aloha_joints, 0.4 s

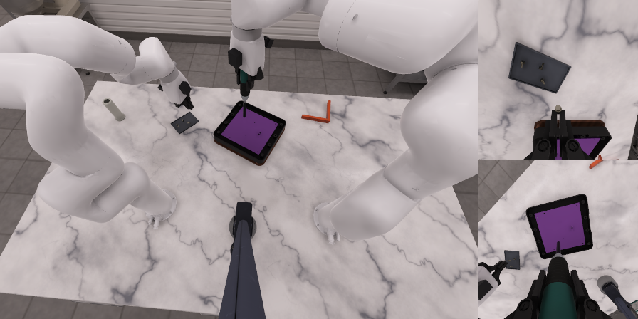R joints 41 5 5 95 -1 81 85, 415 26 328, 0 0 -100, -64 -76 0, 34. L joints 126 -3 -125 135 16 44 59, 484 277 116, -1 -24 -97, 94 -34 8, 3. Camera -98 5 787, 44 4 -90, 8 -100 0
[2.206, -0.060, -2.175, 2.364, 0.281, 0.766, 1.037, 0.03, 0.708, 0.086, 0.084, 1.651, -0.011, 1.409, 1.491, 0.38]

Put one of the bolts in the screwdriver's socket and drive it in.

[2.161, -0.057, -2.109, 2.387, 0.427, 0.760, 0.654, 0.00, 0.708, 0.087, 0.085, 1.649, -0.011, 1.411, 1.490, 0.00]
